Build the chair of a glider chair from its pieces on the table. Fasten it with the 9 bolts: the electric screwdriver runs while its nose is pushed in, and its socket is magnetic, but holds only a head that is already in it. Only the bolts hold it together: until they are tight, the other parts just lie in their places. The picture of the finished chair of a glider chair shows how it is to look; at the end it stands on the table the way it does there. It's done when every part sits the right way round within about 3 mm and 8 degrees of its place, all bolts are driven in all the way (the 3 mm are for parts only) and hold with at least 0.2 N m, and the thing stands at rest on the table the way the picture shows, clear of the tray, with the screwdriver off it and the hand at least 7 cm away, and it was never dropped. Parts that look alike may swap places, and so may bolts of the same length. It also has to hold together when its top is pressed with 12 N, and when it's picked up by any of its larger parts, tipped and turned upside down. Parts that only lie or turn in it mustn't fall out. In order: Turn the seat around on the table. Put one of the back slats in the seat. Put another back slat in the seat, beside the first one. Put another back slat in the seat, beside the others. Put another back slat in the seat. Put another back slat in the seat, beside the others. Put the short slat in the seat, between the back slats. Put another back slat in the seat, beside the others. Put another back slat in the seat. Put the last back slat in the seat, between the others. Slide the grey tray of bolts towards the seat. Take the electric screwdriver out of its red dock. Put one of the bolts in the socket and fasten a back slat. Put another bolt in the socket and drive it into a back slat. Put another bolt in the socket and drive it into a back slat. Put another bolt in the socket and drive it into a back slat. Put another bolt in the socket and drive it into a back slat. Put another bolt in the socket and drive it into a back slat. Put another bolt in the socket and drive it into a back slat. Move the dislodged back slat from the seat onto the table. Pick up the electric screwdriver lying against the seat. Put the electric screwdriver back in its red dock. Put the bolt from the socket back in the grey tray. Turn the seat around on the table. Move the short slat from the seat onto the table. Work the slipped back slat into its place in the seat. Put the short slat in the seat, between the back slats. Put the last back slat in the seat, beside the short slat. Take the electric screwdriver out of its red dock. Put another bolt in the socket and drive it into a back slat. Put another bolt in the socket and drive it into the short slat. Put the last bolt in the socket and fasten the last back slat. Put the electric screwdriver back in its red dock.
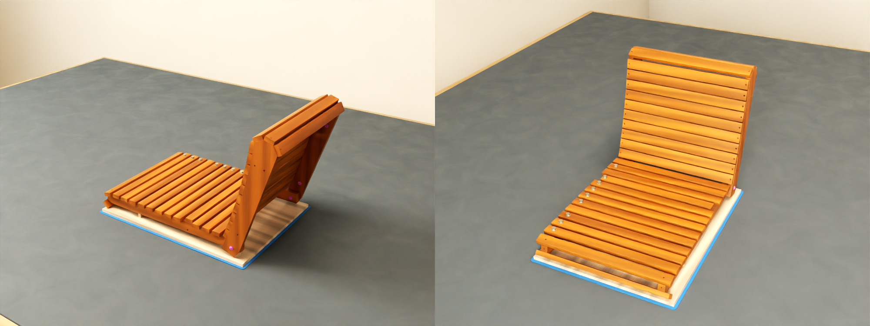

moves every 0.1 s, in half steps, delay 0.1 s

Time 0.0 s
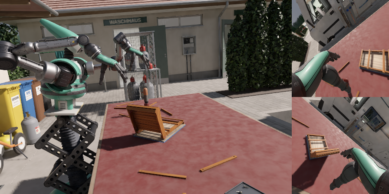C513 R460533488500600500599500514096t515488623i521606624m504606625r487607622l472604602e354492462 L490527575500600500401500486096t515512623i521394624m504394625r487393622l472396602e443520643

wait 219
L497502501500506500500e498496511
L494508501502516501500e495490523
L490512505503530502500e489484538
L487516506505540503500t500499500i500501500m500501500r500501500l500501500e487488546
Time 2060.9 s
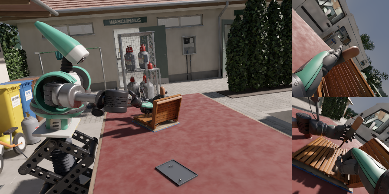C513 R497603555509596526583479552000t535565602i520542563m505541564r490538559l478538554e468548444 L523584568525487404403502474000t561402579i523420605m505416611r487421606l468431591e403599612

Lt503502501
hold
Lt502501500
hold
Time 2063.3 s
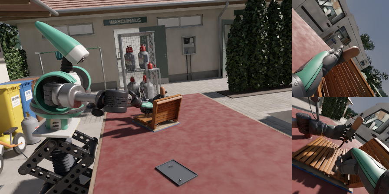C513 R497603555509596526583479552000t535565602i520542563m505541564r490538559l478538554e468548444 L523584568525487404403502474000t563404579i523420605m505416611r487421606l468431591e403599612

Lt500500501
hold
hold
Lt500500501
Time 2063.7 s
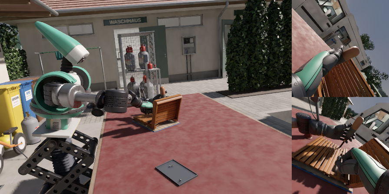C513 R497603555509596526583479552000t535565602i520542563m505541564r490538559l478538554e468548444 L523584568525487404403502474000t564404580i523420605m505416611r487421606l468431591e403599612

Lt501500500
Li499500500
Lt501501500
Lt500501500
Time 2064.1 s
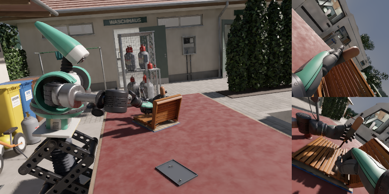C513 R497603555509596526583479552000t535565602i520542563m505541564r490538559l478538554e468548444 L523584568525487404403502474000t565404580i523420605m505416611r487421606l468431591e403599612

Lt501501500
Lt500501500
hold
Lt499500500i501500500
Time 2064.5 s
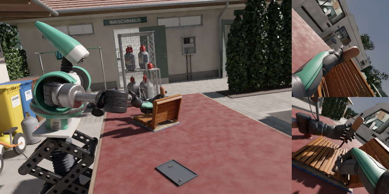C513 R497603555509596526583479552000t535565602i520542563m505541564r490538559l478538554e468548444 L523584568525487404403502474000t565405580i522419605m505416611r487421606l468431591e403599612

Li501500499
Lt499499500
hold
Li500501500
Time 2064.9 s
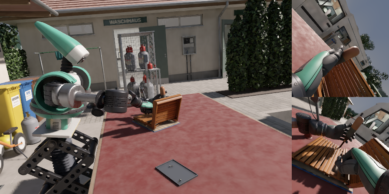C513 R497603555509596526583479552000t535565602i520542563m505541564r490538559l478538554e468548444 L523584568525487404403502474000t564405579i523419605m505416611r487421606l468431591e403599612

Lt500500501
hold
Lt501500501
hold
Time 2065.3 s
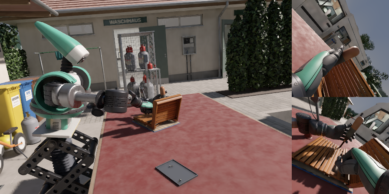C513 R497603555509596526583479552000t535565602i520542563m505541564r490538559l478538554e468548444 L523584568525487404403502474000t564404580i523420605m505416611r487421606l468431591e403599612

hold
Lt495498499
Lt495497499
Lt497499499
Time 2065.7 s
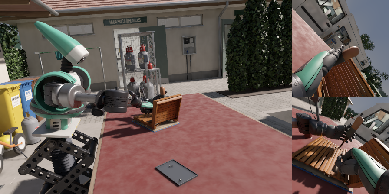C513 R497603555509596526583479552000t535565602i520542563m505541564r490538559l478538554e468548444 L523584568525487404403502474000t564404580i523420605m505416611r487421606l468431591e403599612

Lt502502500
hold
Lt504503501
hold
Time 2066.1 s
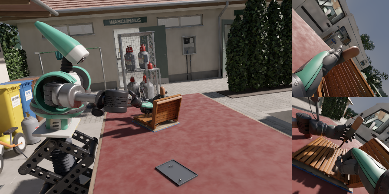C513 R497603555509596526583479552000t535565602i520542563m505541564r490538559l478538554e468548444 L523584568525487404403502474000t562403579i523420605m505416611r487421606l468431591e403599612

Lt501501501
Lt501501501
hold
Lt501500501i499500500
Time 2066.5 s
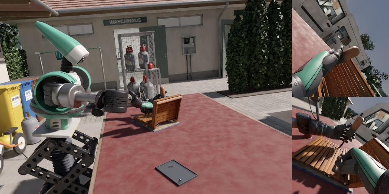C513 R497603555509596526583479552000t535565602i520542563m505541564r490538559l478538554e468548444 L523584568525487404403502474000t564405580i523420605m505416611r487421606l468431591e403599612

Lt501500500
hold
Lt502501500
Lt501501500
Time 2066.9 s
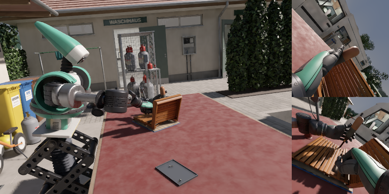C513 R497603555509596526583479552000t535565602i520542563m505541564r490538559l478538554e468548444 L523584568525487404403502474000t565404580i522420605m505416611r487421606l468431591e403599612

Li501501500
Lt500501500
Lt499500500
hold
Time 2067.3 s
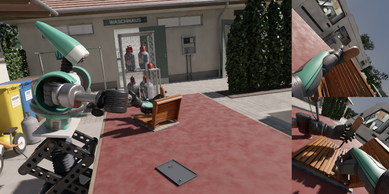C513 R497603555509596526583479552000t535565602i520542563m505541564r490538559l478538554e468548444 L523584568525487404403502474000t566405580i523420605m505416611r487421606l468431591e403599612

hold
Lt499499500
hold
Lt499499501i500500499
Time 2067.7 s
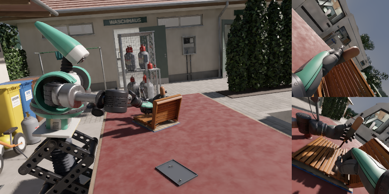C513 R497603555509596526583479552000t535565602i520542563m505541564r490538559l478538554e468548444 L523584568525487404403502474000t565405579i523420605m505416611r487421606l468431591e403599612

hold
hold
hold
Lt494497500
